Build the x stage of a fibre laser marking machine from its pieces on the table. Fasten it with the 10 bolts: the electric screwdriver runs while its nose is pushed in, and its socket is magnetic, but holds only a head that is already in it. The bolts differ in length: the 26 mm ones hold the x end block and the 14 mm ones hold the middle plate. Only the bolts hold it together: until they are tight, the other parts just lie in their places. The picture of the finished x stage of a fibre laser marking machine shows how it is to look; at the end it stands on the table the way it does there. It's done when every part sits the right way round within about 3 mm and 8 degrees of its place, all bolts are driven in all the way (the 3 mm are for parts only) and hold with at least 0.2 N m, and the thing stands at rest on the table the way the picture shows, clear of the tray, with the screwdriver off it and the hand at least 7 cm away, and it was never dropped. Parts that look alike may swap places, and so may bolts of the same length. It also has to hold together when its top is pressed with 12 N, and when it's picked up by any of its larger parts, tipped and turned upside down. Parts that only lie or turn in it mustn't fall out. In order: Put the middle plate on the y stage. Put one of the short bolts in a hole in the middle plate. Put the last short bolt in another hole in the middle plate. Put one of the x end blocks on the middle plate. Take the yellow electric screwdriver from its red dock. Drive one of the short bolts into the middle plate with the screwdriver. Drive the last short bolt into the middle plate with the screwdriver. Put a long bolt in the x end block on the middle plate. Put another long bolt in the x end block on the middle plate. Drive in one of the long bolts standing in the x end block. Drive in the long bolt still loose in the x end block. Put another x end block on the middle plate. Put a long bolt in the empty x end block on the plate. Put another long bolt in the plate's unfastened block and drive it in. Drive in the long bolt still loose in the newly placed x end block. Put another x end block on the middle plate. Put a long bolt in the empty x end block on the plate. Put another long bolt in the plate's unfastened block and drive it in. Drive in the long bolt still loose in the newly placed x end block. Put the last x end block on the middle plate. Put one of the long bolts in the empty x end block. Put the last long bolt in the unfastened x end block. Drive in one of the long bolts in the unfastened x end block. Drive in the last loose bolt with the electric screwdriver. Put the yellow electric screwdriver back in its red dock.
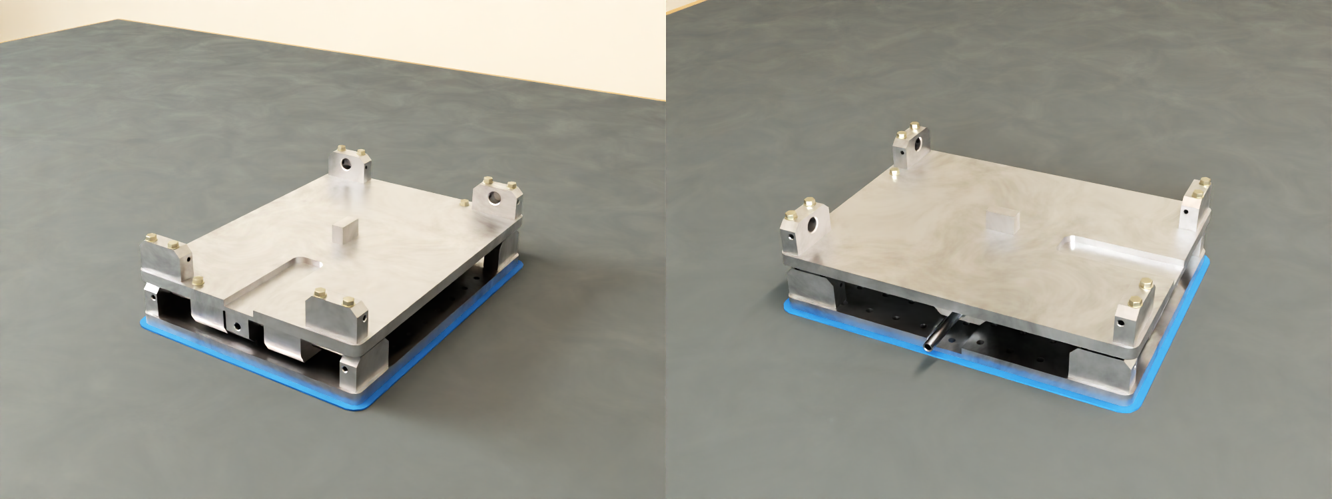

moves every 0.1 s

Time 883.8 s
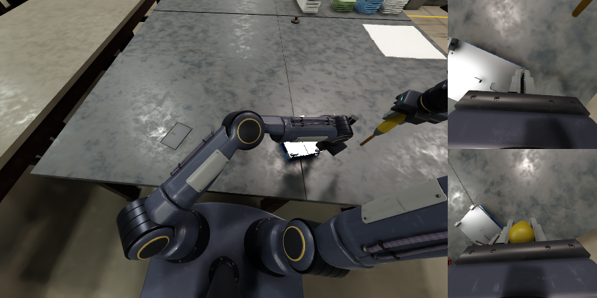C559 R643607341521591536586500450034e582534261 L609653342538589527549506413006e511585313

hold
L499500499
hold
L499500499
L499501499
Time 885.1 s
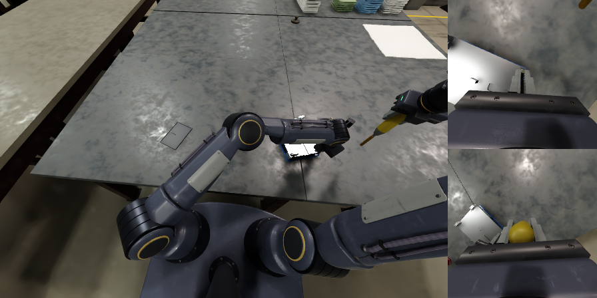C559 R643607341521591536586500450034e582534261 L609657342537589527549506413006e512586314

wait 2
L499499499500500500514
L499499499500500500505
L499499499
hold
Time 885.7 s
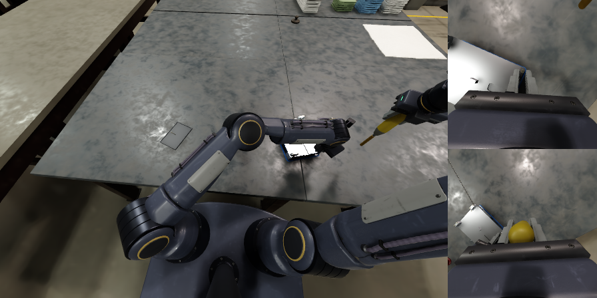C559 R643607341521591536586500450034e582534261 L609657342537589527549506413018e512586314

hold
hold
hold
hold
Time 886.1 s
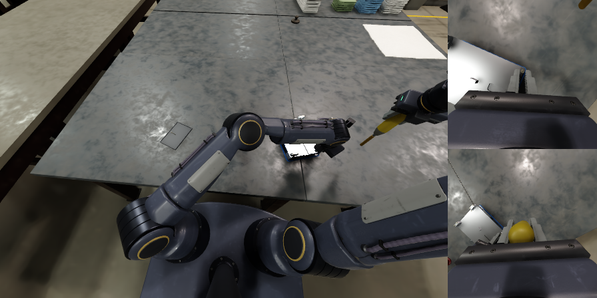C559 R643607341521591536586500450034e582534261 L609657342537589527549506413011e512586314

hold
hold
hold
hold
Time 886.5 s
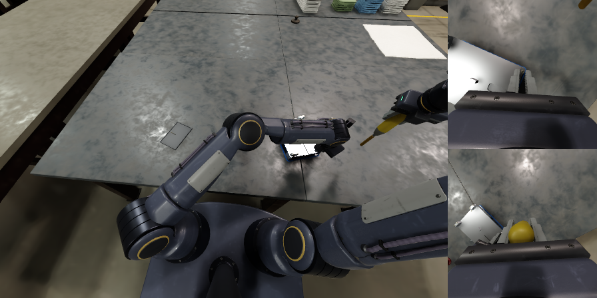C559 R643607341521591536586500450034e582534261 L609657342537589527549506413011e512586314

hold
hold
hold
hold
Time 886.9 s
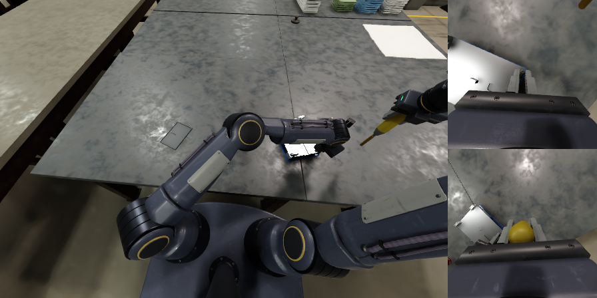C559 R643607341521591536586500450034e582534261 L609657342537589527549506413011e512586314

hold
hold
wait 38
L499496499
L499488499
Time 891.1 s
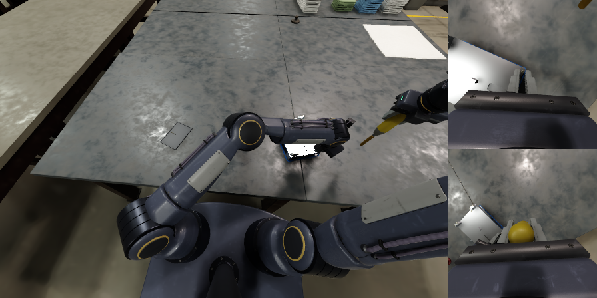C559 R643607341521591536586500450034e582534261 L609657342537589527549506413011e512586314

L495479500499498501500
L483475502497492504500
L469476505495487507505
L456481507494484507500
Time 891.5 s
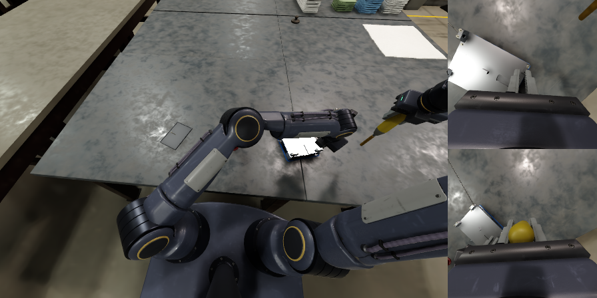C559 R643607341521591536586500450034e582534261 L603648343530592527558505419011e509580313

L448487509493484507500e474480513
L445492510493484507500
L445495510492484507497
R499498499500500500500 L446496508492484507500
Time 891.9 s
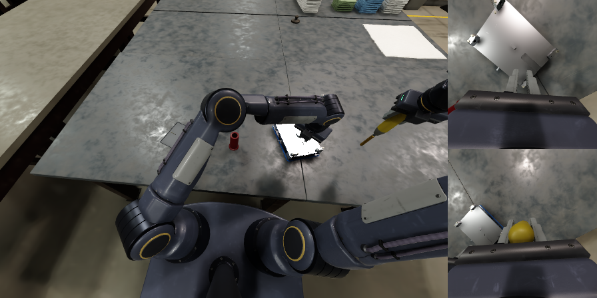C559 R643607341521591536587500450034e582534261 L582643347515596523575504433016e497571318

L443497509492483506500
L444498509491484505500e467490514
L443498511491484505500
L445498510491484505500
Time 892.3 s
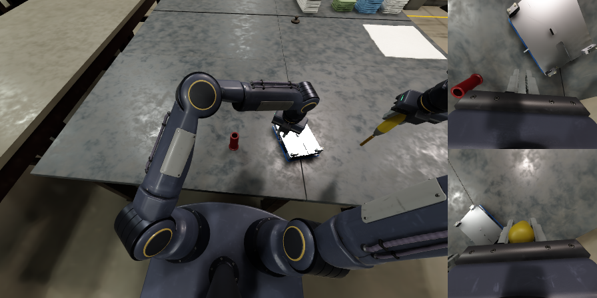C559 R643607341521591536587500450034e582534261 L558643352503599513588503453013e483565323

L446499509490484504500
R499497498 L446499509490483503500
L447500508490484502500e465498509
L447501508490484502500
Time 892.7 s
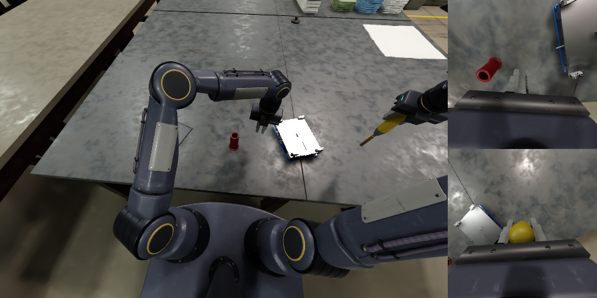C559 R643607341521591536587500450034e582534261 L537642356497600499597502474013e468562327

L445501508490484502500
L447501508491484501500
L445502509490484500500e462502504
L445503510490484500500
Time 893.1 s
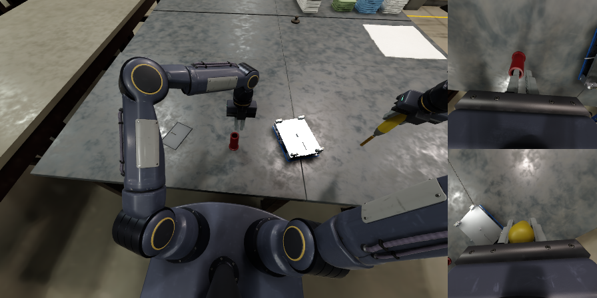C559 R643607341521591536587500450034e582534261 L514643360498599484600502498013e452562328

L447502510490484499500
L446502510490484499500
L446504510490484498500e465509500
L448505509491484497500
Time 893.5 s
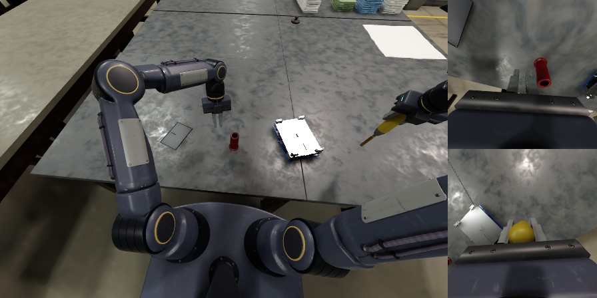C559 R643607341521591536587500450034e583534261 L492645365505595470598501521013e438564328

L448506508491484497500
L447506508491484497500
R499498499 L447507508492484496500
L446508509492483495500
